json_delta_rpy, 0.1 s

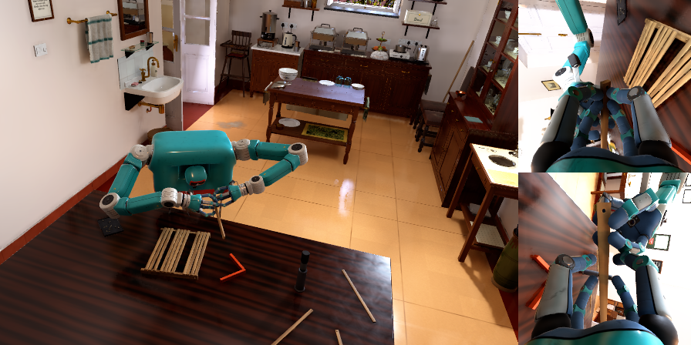R 437 50 1027, 1 95 -31, 70 22 68, 36, tips 0 -25 123, 25 0 123, 0 25 123, -24 0 123. L 381 61 1027, 1 -95 -31, -71 22 -67, 11, tips 0 13 122, 11 0 119, 0 -12 119, -14 0 122. Base. Camera 1917 -232 2069, -83 27 -49, 26 96 8

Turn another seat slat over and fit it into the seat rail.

{"left": {"grip": 0.00}}
